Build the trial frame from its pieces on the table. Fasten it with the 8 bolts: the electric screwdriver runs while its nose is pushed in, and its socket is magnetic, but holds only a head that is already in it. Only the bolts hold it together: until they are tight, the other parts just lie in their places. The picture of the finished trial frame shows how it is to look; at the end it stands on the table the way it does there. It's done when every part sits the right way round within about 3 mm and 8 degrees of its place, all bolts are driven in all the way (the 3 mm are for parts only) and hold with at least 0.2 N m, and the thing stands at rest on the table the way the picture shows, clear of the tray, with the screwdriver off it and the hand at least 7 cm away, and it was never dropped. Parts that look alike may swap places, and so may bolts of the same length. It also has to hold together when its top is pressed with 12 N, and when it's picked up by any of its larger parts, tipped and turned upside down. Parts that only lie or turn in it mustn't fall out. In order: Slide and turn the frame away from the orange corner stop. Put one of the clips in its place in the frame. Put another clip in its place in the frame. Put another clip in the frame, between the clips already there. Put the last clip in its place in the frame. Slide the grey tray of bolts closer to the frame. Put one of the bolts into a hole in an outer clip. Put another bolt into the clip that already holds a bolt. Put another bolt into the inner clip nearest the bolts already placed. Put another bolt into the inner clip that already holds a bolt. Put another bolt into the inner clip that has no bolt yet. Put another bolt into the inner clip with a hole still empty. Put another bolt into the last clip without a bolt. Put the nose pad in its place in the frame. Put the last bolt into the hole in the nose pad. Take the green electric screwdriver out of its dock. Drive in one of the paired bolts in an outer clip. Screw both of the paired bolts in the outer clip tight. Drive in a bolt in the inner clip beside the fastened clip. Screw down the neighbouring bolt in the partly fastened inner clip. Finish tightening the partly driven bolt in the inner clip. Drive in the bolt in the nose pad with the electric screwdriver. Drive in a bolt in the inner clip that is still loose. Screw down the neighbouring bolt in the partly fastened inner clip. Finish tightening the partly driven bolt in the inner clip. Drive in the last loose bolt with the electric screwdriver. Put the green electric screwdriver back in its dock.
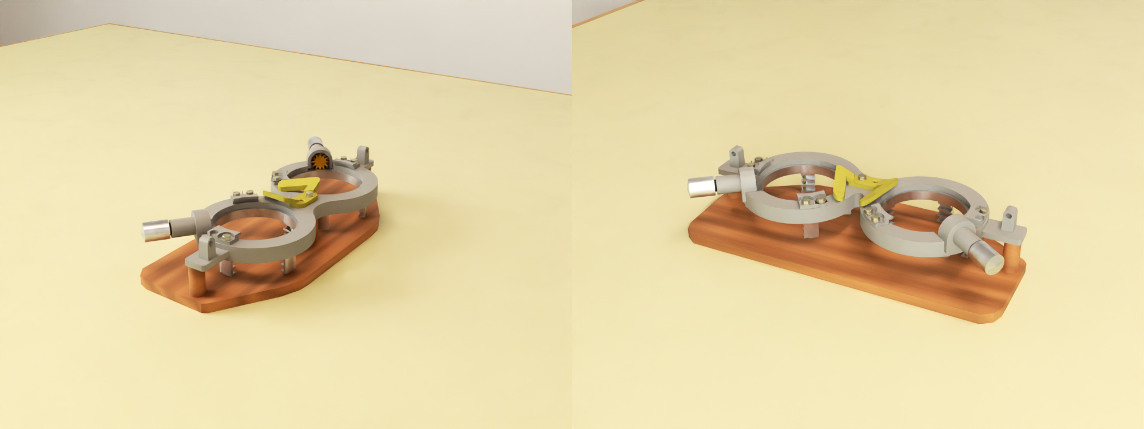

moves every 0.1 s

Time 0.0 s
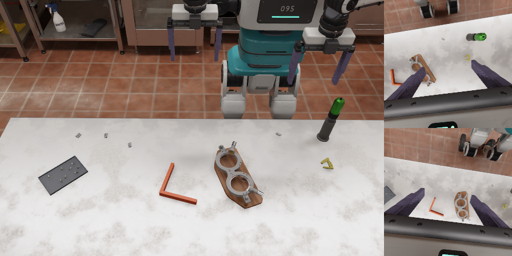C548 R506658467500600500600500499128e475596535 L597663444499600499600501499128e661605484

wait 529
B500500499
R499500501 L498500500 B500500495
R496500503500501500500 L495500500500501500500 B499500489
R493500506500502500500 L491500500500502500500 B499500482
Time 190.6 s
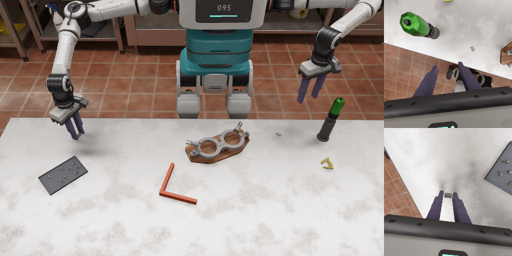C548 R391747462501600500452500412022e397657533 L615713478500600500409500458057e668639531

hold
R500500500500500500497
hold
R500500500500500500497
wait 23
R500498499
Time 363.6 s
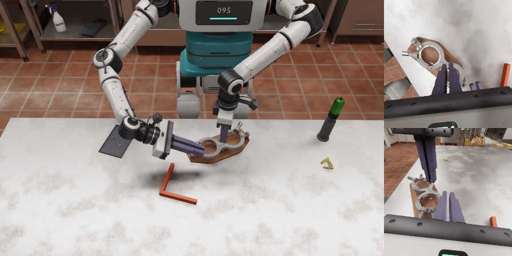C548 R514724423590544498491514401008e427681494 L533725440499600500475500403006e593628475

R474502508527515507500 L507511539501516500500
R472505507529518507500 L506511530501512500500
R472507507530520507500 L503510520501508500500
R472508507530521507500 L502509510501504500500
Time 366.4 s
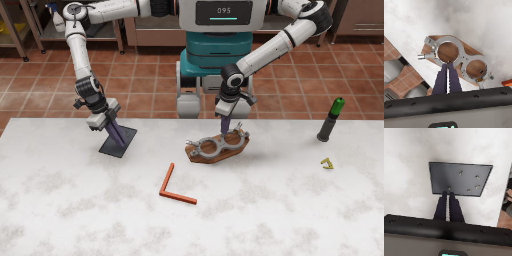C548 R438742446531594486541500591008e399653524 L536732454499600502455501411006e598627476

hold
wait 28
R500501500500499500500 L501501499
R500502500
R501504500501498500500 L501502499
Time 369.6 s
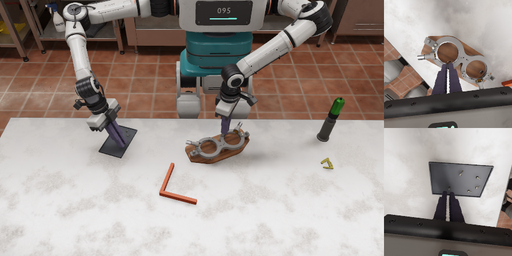C548 R438742446531594486540500592008e399653524 L536732454499600502455501411006e598628476

R501506500 L501503500500502500500
R500506500500499500500 L500504500500504500500
R500505500 L500503500499506500500
R500505500 L499502499499508500500
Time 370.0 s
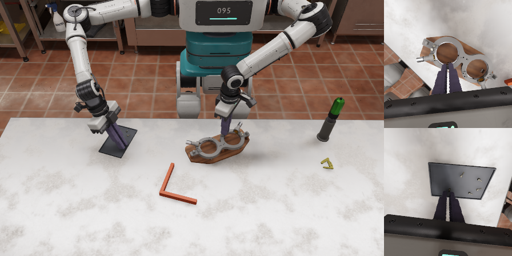C548 R438745446532594487539500592008e400654523 L536733454499600501449500414006e598628475

L500501499500509500500
L500501500500509499500
R500500500 L500501500499508499500
L499501500499507500500
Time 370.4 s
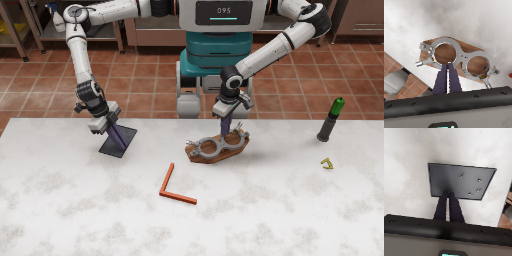C548 R438745446531594487539500592008e400654522 L536734454500600500438500421006e598629475

L499500500500505500500
L500500499500503500500
hold
L500500500500501500500
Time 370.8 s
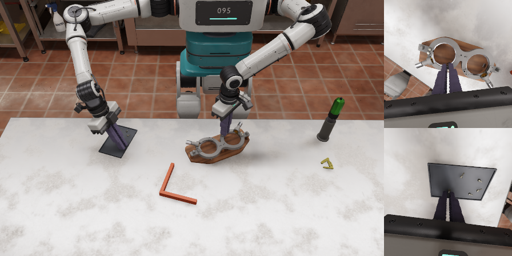C548 R438745446531594487539500592008e400654522 L536734453500600500435500424006e598630475

R500500500500500500492
hold
hold
hold
hold
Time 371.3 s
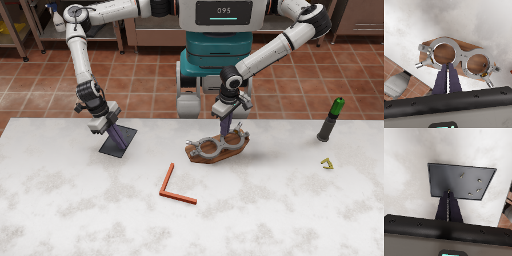C548 R438745446531594487539500592002e400654522 L536734453500600500435500424006e598630475

hold
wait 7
L500501500
hold
L500502500
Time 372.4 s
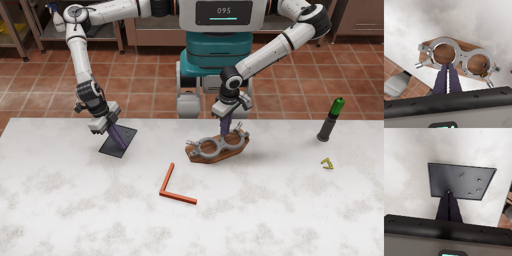C548 R438745446531594487539500592002e400654522 L536734453500600500435500424006e598630475

L500502500
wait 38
L500500500500500500504
hold
hold
hold
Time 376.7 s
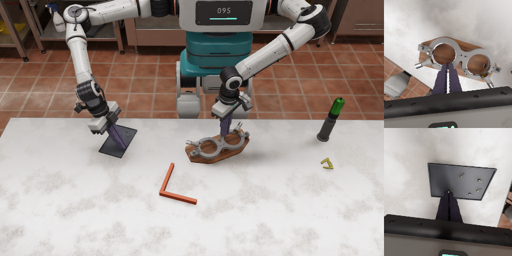C548 R438745446531594487539500592002e400654522 L536735453500600500435500424009e598630475

hold
R500498500 L500499500
R501495500 L500498500
R504491499499496500500 L499495500
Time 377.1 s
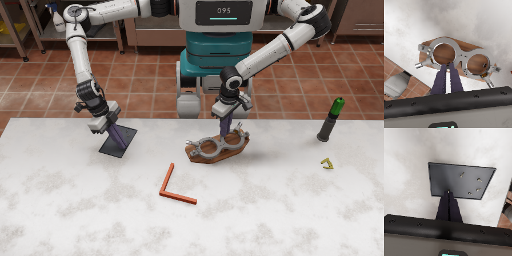C548 R439744446531594487539500592002e400654523 L536734453500600500435500424010e598630475

R508488498497490500500 L499491499500499500504
R514487496494483499500 L499488495500497500500
R520487494492477498500e503496493 L497487489500493500500
R524489493490471497500 L496487480500487500500
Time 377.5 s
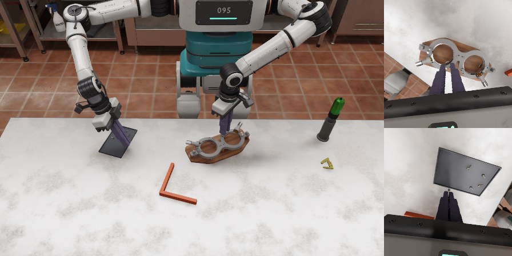C548 R444738444536593488515507599002e400653521 L535729451500600500439500421014e597627475

R527492492488468497500 L495487471500481500500
R528493491486467497500 L494488463500476501500
R528492490485467496500 L492488458500472501500
R529492491484467496500 L492490459500473500500
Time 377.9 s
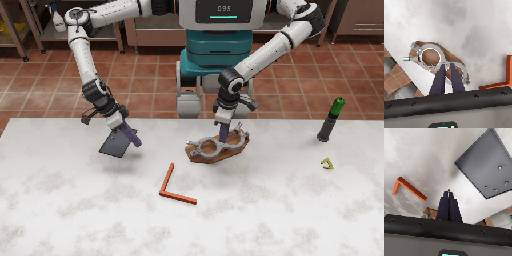C548 R457735440546588490468527591002e403655516 L533724436499600501470500405014e591630475

R529493492483467496500 L492493463500477500500
R529493492482468496500e507503487 L495495471499483500500
R529495492481469496500 L497496480499488500500
R528494491480470496500 L499497489499493500500
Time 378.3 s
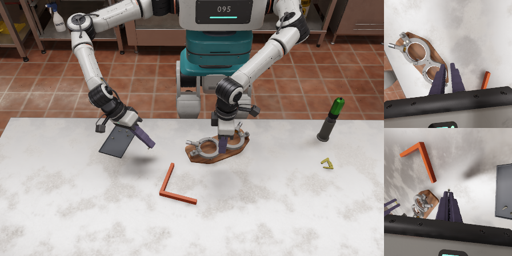C548 R469732436555583491433550554002e406657510 L530721423499600501498501400014e582636474

R528494492480470495500
R528494492479470495500
R528494492478471495500
R529494492477472495500
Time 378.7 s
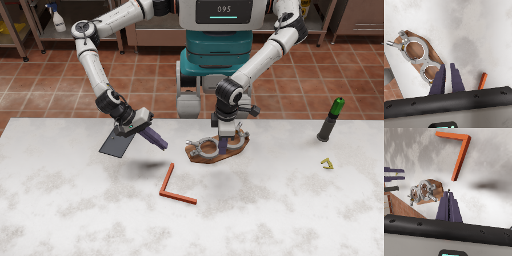C548 R482729433564576494424565502002e410661504 L530721422499600500500500400014e581636474

R529495492476472495500
R529496492475473495500
R529496492475474494500
R529496492474474494500
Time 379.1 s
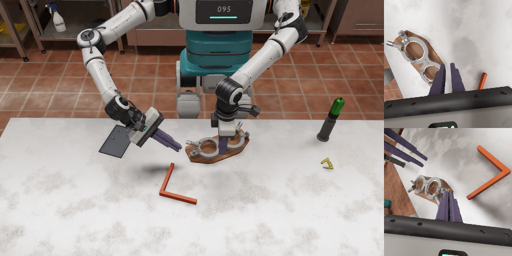C548 R495727429573569495439561449002e415666499 L530721422499600500500500400014e581636474

R528497492473475494500e513511488
R528498493473476494500
R528497492472477494500
R528499493473478494500
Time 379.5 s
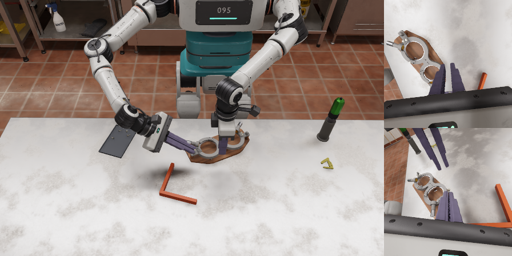C548 R507726426580560497471535411002e422672494 L530721422499600500500500400014e582636474

R527501493474480494500
R526502494478485495500
R525504495483489496500
R523505497490493498500
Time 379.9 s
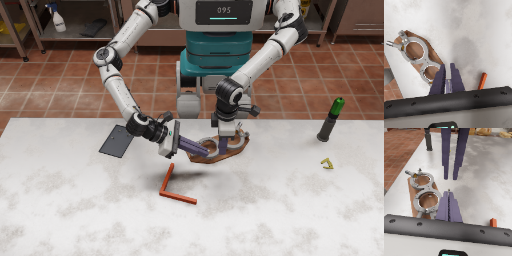C548 R519727423585553499496504400002e430678491 L530721422499600500500500400014e582636474

R520504498495497499500
R516503499
R511502500
R506501499
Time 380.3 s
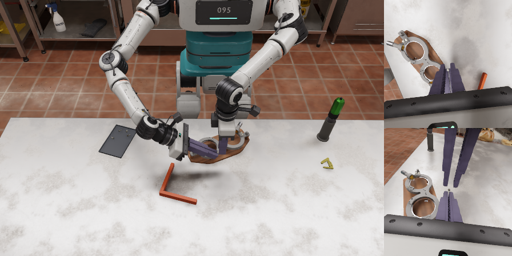C548 R526728422585552499498500400002e434680489 L530721422499600500500500400014e582636474

hold
hold
hold
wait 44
L500502500
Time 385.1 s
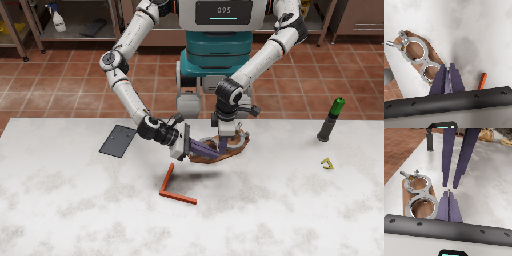C548 R527728422585552499498500400002e434680488 L530721422499600500500500400014e582636474

L500504500
L500506500
L500505500
L500504500
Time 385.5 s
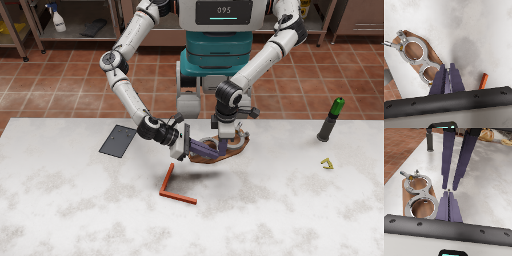C548 R527728422585552499498500400002e434680488 L530723422499600500500500400014e581637474

L500503501
L500502501
L500501500
L500501500500500500497
L500500500
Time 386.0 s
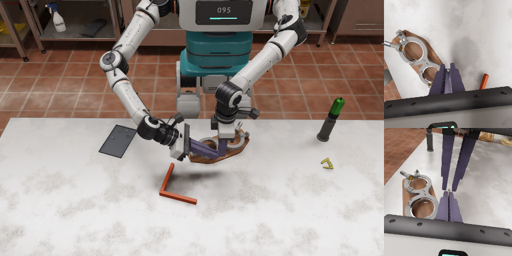C548 R527728422585552499498500400002e434680488 L530724422499600500500500400014e581638474

hold
hold
L500500500500500500497
hold
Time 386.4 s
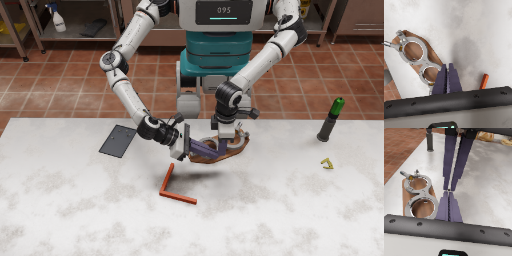C548 R527728422585552499498500400002e434680488 L530724422499600500500500400007e581637474

L500500500500500500497
hold
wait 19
R500500500500500500514
R500500500500500500508
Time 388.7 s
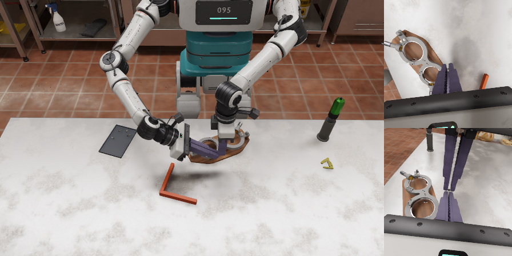C548 R527728422585552499498500400002e434680488 L530724422499600500500500400006e581637474

hold
hold
R498500500
R494500500 L500499500
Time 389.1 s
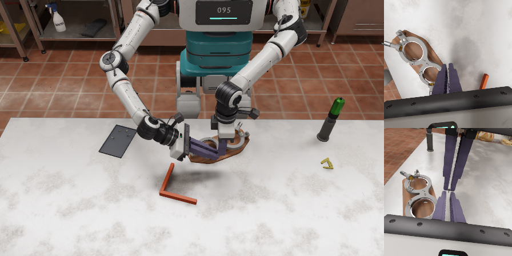C548 R527728422585552499498500400009e434680489 L530724422499600500500500400006e581637474

R490500501 L500498501500502500500
R485498501 L501498505500506500500
R480497502502501501500 L502499510500511500500
R476496504506503502500 L502500516500518500500
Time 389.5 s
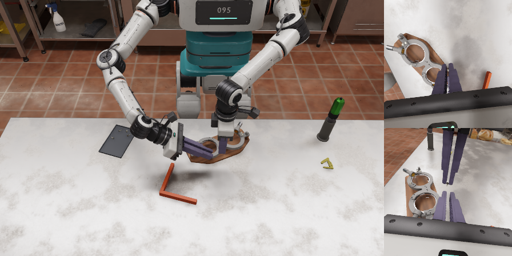C548 R520728423585553499498501400009e430679491 L531723424499600500490500400006e584636474

R474495507511505503500 L502502522500526500500
R471496512517509505500 L503504526501532500500e516489501
R469499516522512507500 L503505529501535500500
R467502519526515508500 L504505531501536500507
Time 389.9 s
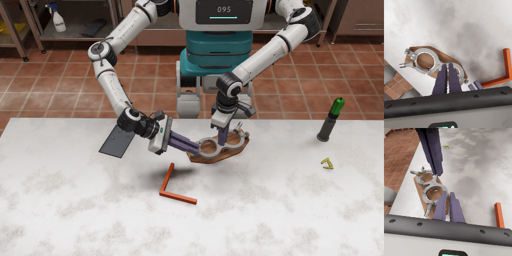C548 R508726428581559501484524404009e423674495 L532725435500600501447500415005e591631474

R465504520528516509500 L504506530501535500500
R463504520528517510500 L504506527501531501500
R462504520527519510500 L503508523501526500500
R463505520526520511500 L502510517500520500500
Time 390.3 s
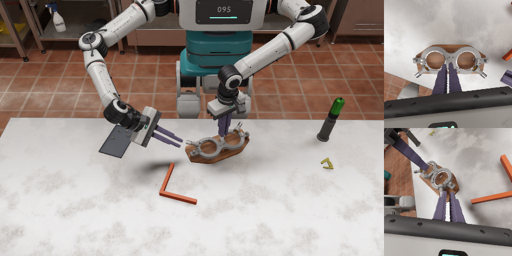C548 R492728437573568507455556430009e415667500 L533728447500600501414501449006e597630475

R464505520526519511500 L502511511500512500500
R465505521525520511500 L502509505501505500500
R464506522524521512500 L500505501
R463507521524522513500 L500502500500500500500
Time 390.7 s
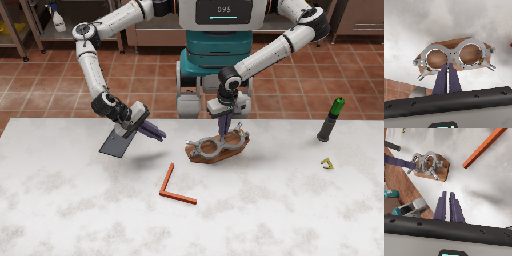C548 R475731446564576513429564472009e409662507 L534731450500600502409501460006e597632474

R464508521523522513500
R463509521522522514500 L500500500
R462509521521523514500
R463509522520523514500
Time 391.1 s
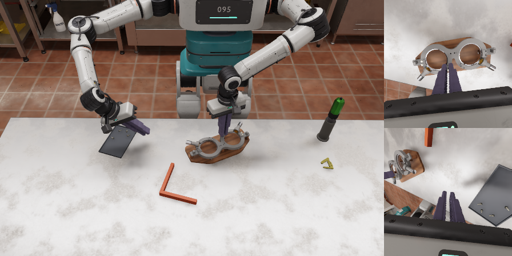C548 R459734455553582519416550520009e405659512 L534732450500600501408501460006e597632474

R463509522520523515500
R463510520519524516500
R465511519517524516500e495493508
R468509517515521514500
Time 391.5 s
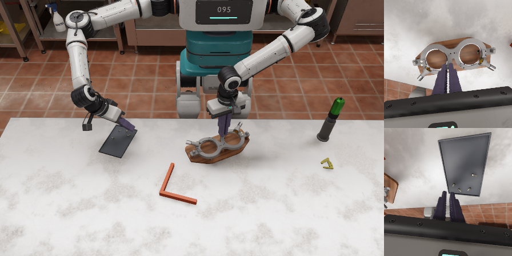C548 R443739465542587526423519561009e402656517 L534732450500600501409501460006e597632474

R474506513511517511500
R482505509508511508500
R490504506505507506500
R496502503
